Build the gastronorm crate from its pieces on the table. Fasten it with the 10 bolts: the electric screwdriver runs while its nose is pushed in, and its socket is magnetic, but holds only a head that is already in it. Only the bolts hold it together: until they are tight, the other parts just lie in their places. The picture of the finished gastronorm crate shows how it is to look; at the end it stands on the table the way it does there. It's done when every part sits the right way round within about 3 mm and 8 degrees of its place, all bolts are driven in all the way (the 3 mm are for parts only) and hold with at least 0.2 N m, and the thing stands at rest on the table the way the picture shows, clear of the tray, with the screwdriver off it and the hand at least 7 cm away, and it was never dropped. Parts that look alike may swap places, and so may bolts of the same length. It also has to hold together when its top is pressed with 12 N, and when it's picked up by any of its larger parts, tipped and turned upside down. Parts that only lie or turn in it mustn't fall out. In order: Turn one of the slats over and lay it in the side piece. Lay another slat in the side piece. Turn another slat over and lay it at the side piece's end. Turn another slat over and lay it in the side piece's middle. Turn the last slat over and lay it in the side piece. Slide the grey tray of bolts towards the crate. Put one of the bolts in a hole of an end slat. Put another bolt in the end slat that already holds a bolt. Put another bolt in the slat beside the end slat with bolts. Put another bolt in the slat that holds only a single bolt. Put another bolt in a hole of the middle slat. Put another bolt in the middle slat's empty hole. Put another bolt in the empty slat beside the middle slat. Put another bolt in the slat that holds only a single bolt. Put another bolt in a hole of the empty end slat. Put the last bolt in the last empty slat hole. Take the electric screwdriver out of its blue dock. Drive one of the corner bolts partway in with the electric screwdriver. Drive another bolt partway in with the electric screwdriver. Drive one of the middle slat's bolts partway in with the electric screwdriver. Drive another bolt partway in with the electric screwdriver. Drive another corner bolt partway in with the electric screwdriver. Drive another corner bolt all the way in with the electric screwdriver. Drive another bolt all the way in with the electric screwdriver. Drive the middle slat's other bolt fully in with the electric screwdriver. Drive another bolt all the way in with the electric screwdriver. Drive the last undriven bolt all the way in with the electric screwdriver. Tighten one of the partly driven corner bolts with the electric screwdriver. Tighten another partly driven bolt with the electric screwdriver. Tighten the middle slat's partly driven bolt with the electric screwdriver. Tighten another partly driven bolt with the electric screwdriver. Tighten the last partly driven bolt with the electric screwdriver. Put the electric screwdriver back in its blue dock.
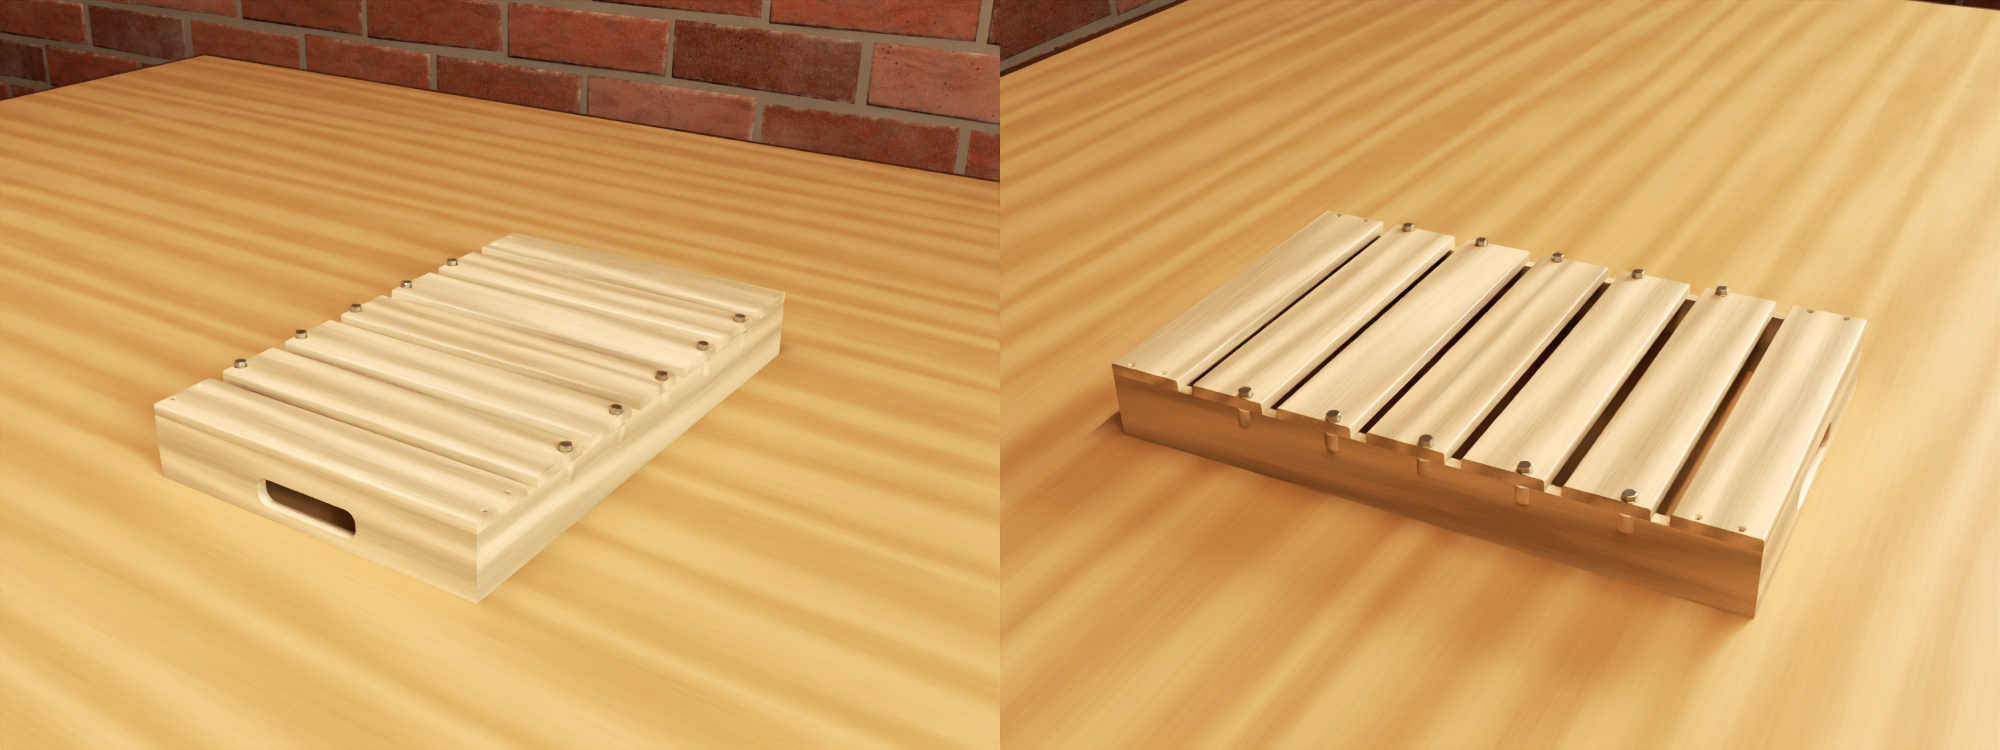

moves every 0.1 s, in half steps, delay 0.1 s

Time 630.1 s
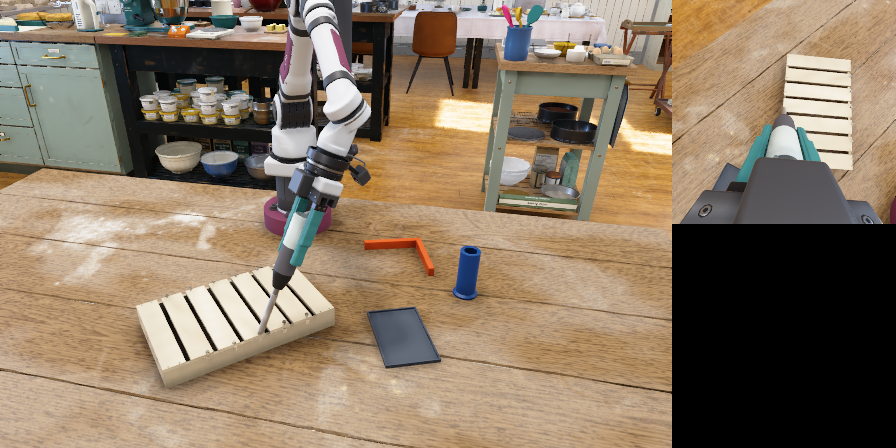C528 R477612431464591479448499585035

R493472497514500480500
R493470495519500469500
R491476494521500463500
R491486494521500463500
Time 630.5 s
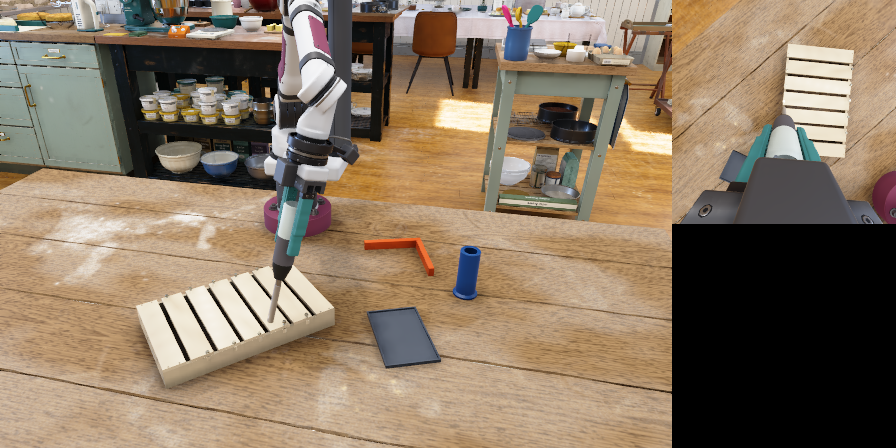C528 R477606430481598489447499585035

R490496494518500471500
R491502494513500479500
R494506498
R498506499
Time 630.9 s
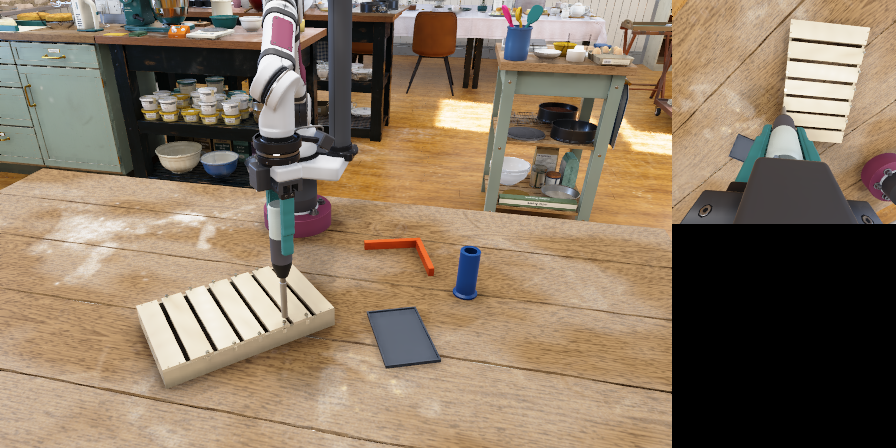C528 R476605429500600501447499585035

R500504500
hold
R500498500
hold
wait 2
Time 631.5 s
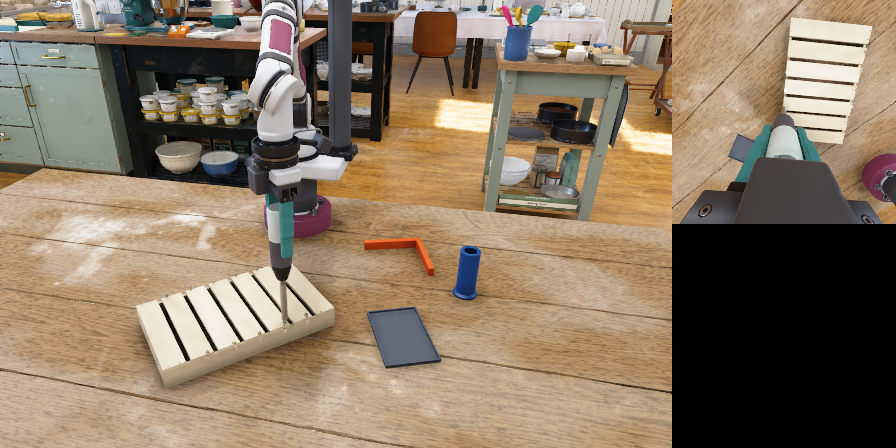C528 R476606429500600501447499585035

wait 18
R498500499
R496502499
R496504499
R498504499
R502502501
